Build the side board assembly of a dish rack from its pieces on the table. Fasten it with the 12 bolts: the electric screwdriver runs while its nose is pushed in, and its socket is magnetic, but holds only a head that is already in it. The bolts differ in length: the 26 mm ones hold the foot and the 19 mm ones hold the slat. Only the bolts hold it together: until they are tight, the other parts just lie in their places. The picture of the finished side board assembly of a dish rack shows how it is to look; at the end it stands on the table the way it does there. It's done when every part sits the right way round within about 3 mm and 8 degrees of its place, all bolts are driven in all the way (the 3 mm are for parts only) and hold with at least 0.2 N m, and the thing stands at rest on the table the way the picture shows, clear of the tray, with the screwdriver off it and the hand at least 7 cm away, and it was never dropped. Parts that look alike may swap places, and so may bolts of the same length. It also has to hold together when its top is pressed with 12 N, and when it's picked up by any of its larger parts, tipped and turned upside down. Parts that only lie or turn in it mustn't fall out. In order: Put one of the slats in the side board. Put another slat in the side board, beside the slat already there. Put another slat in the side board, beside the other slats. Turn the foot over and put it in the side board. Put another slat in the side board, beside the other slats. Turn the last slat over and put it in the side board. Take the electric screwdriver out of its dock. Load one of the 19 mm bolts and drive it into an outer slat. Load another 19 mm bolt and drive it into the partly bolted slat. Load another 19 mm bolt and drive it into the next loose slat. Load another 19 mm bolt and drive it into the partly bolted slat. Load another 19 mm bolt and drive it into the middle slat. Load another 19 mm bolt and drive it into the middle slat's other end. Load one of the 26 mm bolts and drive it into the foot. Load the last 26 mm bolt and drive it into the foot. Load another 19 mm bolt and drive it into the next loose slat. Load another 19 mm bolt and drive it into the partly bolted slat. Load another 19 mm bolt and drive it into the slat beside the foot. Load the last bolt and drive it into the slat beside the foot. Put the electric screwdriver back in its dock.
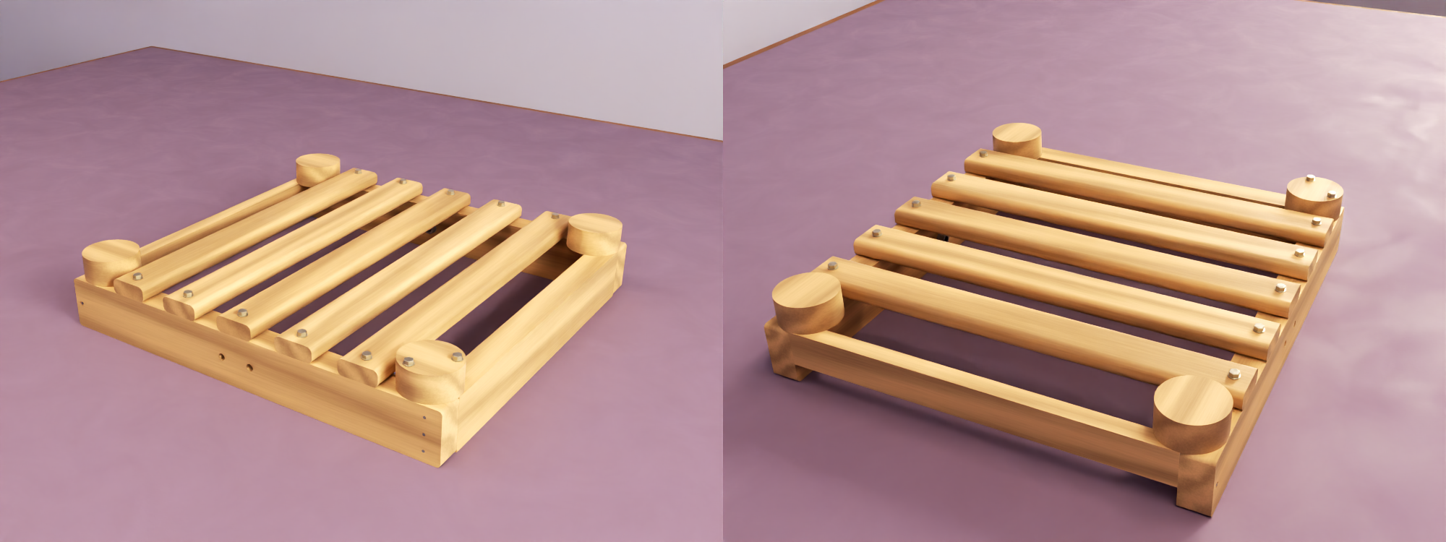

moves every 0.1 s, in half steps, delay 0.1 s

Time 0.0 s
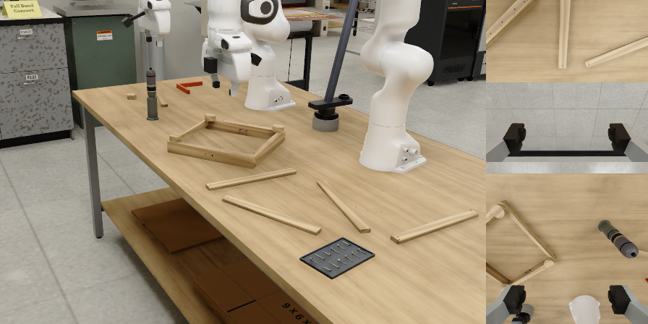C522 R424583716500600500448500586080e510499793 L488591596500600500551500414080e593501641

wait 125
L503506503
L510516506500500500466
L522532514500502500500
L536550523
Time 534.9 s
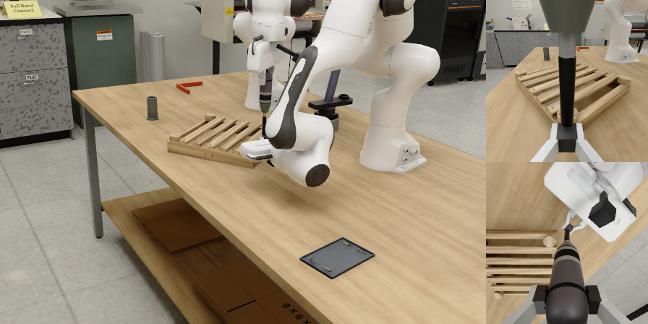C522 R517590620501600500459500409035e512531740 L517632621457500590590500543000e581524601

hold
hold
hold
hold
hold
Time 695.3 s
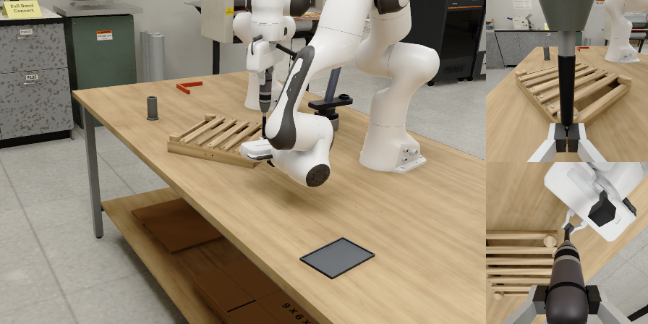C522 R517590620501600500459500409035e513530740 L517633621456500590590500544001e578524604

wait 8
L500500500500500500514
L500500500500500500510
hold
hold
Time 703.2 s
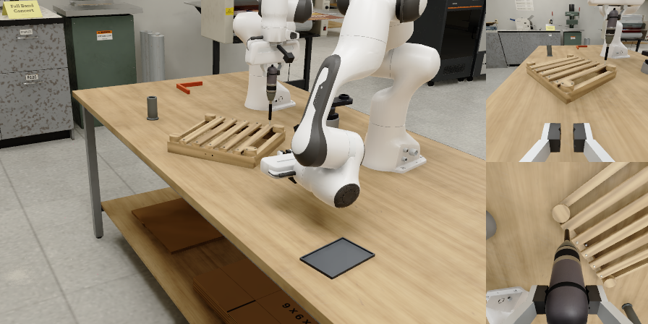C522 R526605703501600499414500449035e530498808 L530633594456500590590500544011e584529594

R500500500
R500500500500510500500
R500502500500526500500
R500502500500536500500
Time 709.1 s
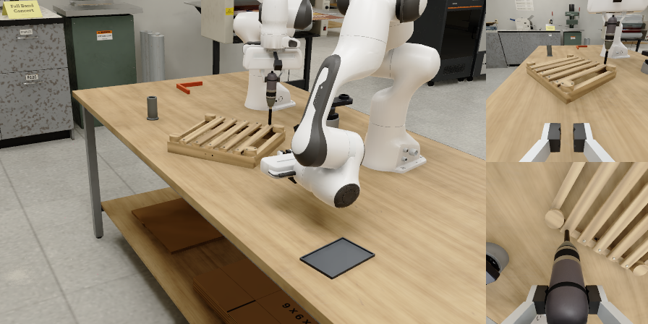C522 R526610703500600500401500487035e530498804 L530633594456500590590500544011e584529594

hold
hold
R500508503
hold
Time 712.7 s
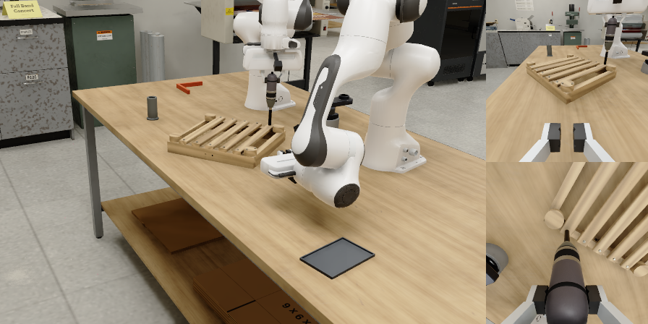C522 R526611703500600499401500487035e530498804 L530633594456500590590500544011e584529594

R502498501500494500500
R499496502498492499500
R500488500
R500482500
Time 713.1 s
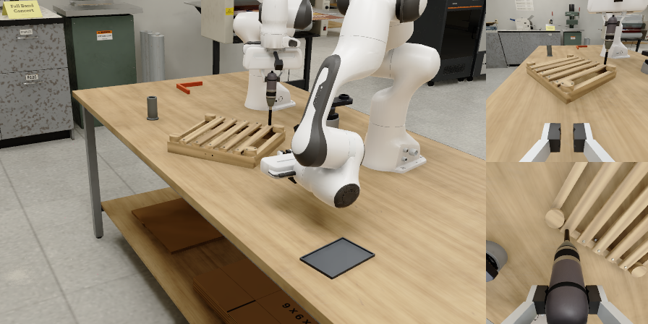C522 R526610703500600499401500484035e530498805 L530633594456500590590500544011e584529594

R501480498
R498488499
hold
hold
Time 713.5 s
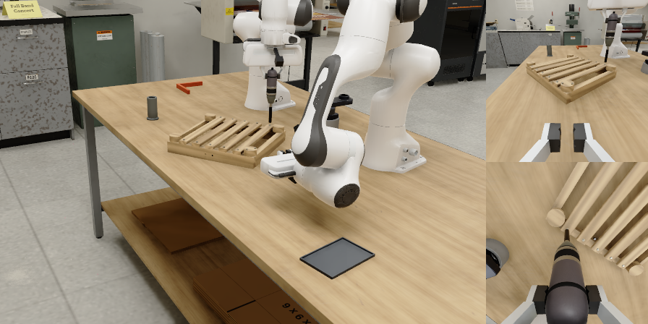C522 R526607703501600499401500483035e531498807 L530633594456500590590500544011e584529594

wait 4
R500496500
R500490500
R499484502
R489478506
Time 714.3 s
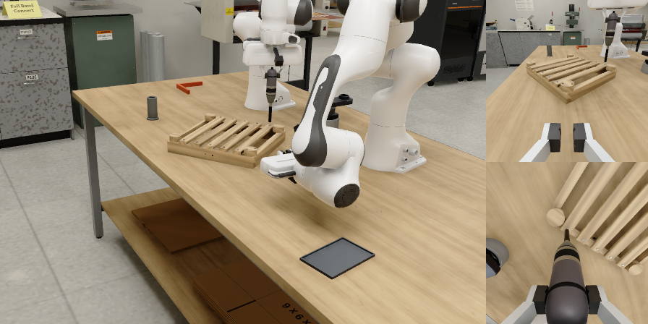C522 R526607703501600499401500483035e531498807 L530633594456500590590500544011e584529594

R473474513
R450474521502502501500
R434478527502504501500
R419484536500504500500
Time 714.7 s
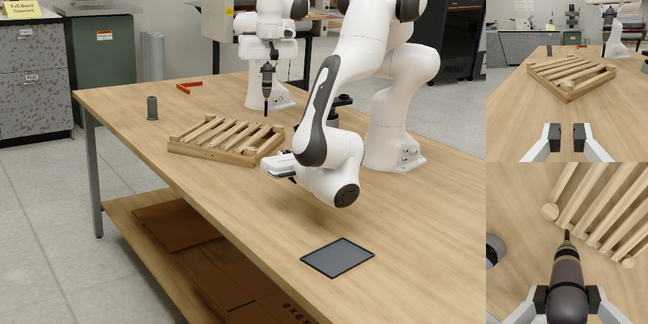C522 R521602705500600499401500484035e532498812 L530633594456500590590500544011e584529594

R409488540500504500500
R404490544
R404490541502504501500
R404490541502506501500
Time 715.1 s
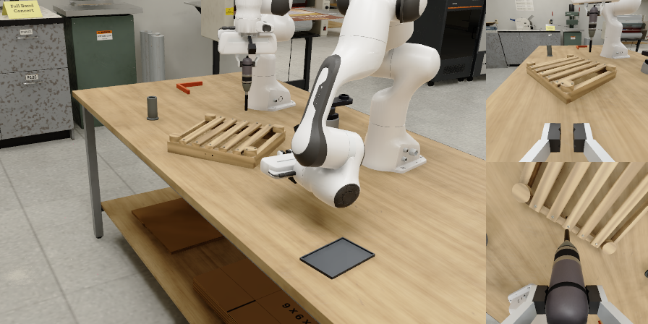C522 R502600713501600499401501486035e533499818 L530633594456500590590500544011e584529594

R402490542
R401490544499504502500
R401490544499504502500
R401490544502506501500
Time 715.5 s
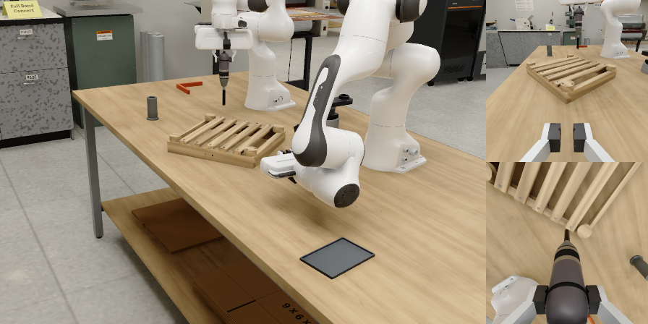C522 R482598722501600499401501489035e533499820 L530633594456500590590500544011e584529594

R402490542
R402488542502504501500
R402488542499504502500
R400490543499504502500
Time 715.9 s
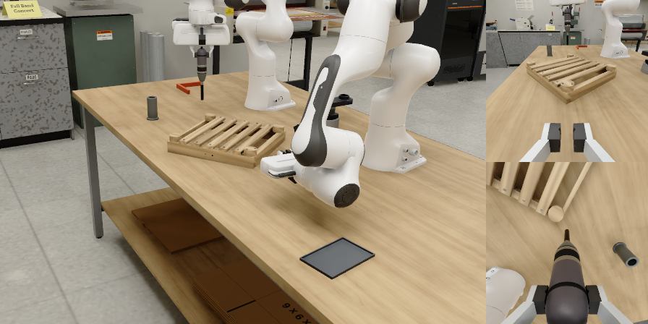C522 R462596732501600499400501491035e530499818 L530633594456500590590500544011e584529594

R401490541502506501500
R402490542
R402490542502504501500
R402492542499504502500
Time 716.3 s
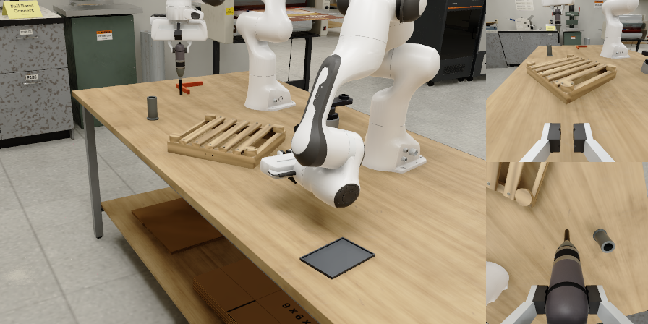C522 R441594741501600499400501494035e525498814 L530633594456500590590500544011e584529594

R405492539499504502500
R413496536
R428504531502504501500
R450512521
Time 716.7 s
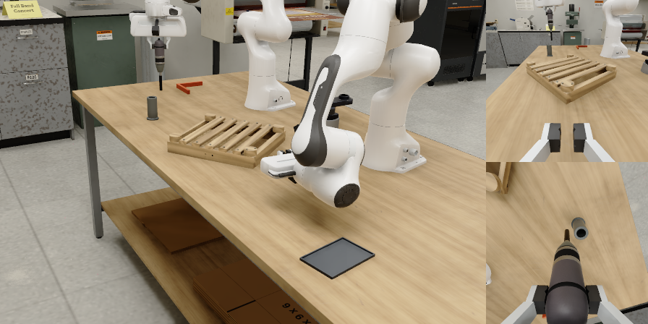C522 R420593750501600499400501497035e515498806 L530633594456500590590500544011e584529594

R470514511
R487512502
R496510502
R500514500
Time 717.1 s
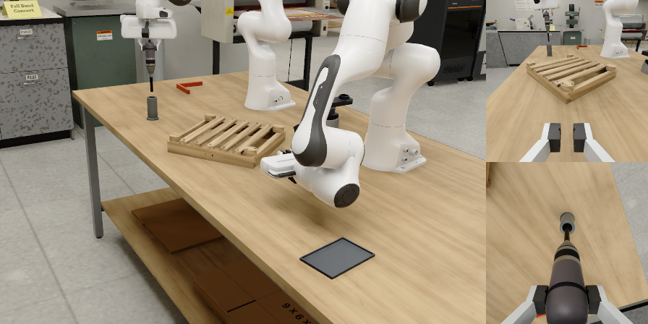C522 R414596752500600499400500498035e512498804 L530633594456500590590500544011e584529594

R500524500
R501538498
R501552498
R503560500
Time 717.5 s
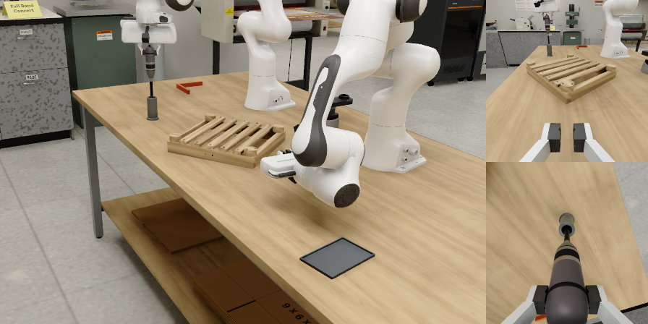C522 R414601752500600499400500498035e510498802 L530633594456500590590500544011e584529594

R502558501
R502552501
R502542501
R500532500
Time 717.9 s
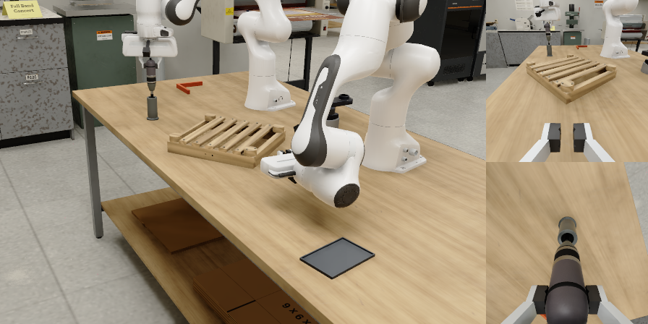C522 R415614752500600499400500498035e505500797 L530633594456500590590500544011e584529594

R500522500
R500518500
R500512500
R500508500
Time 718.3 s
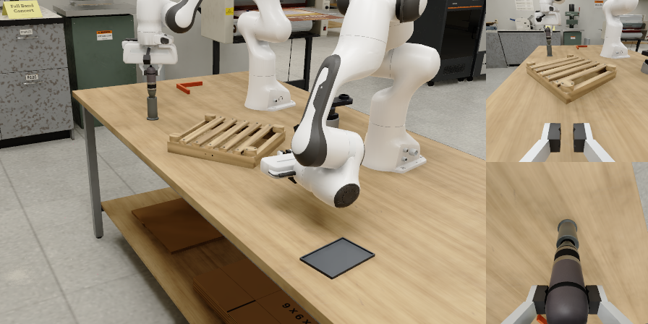C522 R414619752500600499400500498035e502501794 L530633594456500590590500544011e584529594

R498504499
R500504500
hold
hold
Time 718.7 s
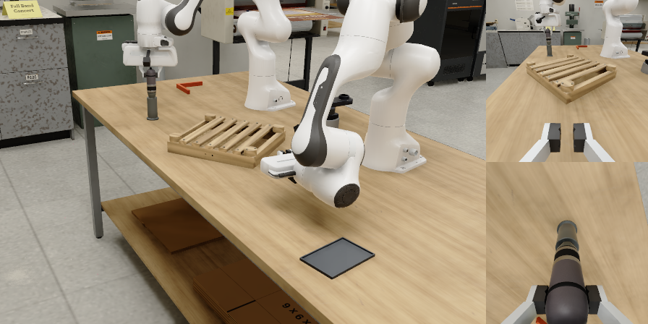C522 R414621752500600499400500498035e501501793 L530633594456500590590500544011e584529594

R500498500
hold
hold
hold
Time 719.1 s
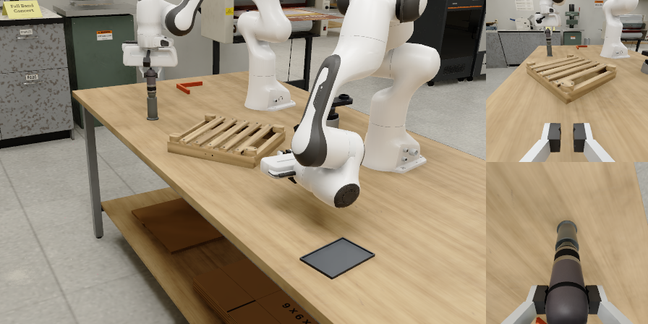C522 R414621752500600499400500498035e501501793 L530633594456500590590500544011e584529594

R500500500500500500521
hold
hold
hold
R500496500
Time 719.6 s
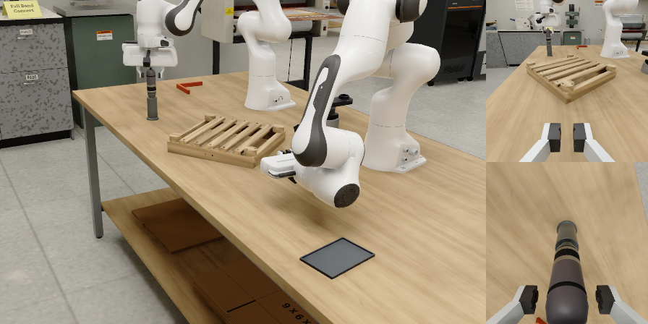C522 R414621752500600499400500498056e501501793 L530633594456500590590500544011e584529594

R500486500
R500470500
R500454500
R500442500
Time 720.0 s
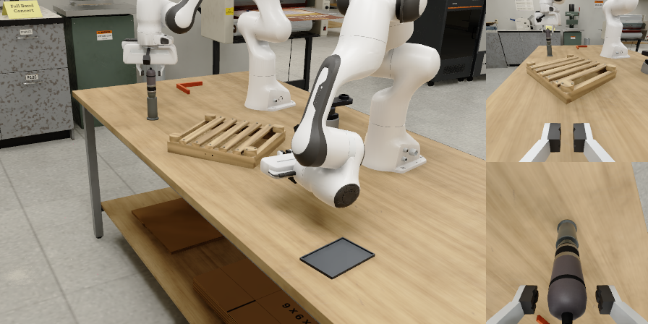C522 R414618752500600499400500498056e502501795 L530633594456500590590500544011e584529594

R500438500
R500448500
R499464502
R500480500
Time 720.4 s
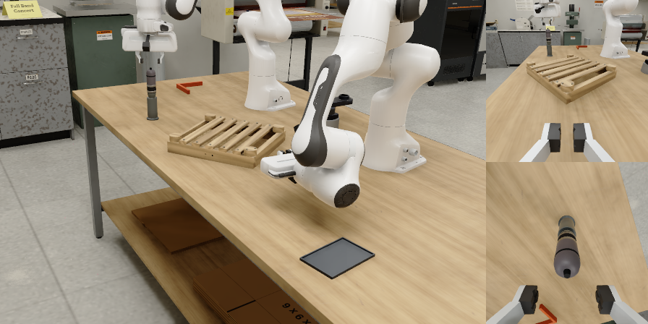C522 R414606752500600499400500498056e509499801 L530633594456500590590500544011e584529594

hold
hold
hold
hold
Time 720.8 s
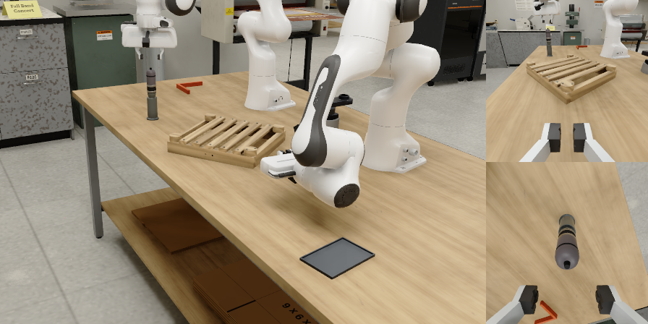C522 R414604752500600499400500498056e509498801 L530633594456500590590500544011e584529594

hold
hold
hold
hold
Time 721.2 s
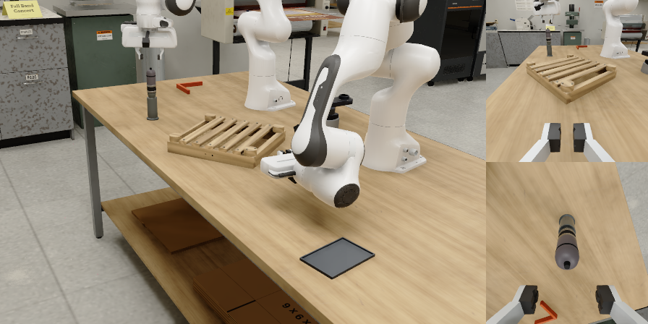C522 R414604752500600499400500498056e509498801 L530633594456500590590500544011e584529594

hold
hold
hold
hold
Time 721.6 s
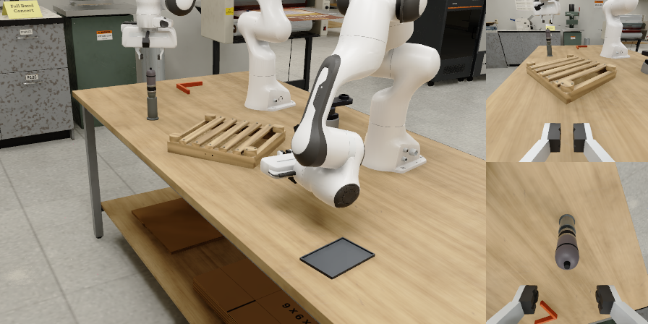C522 R414604752500600499400500498056e509498801 L530633594456500590590500544011e584529594

done
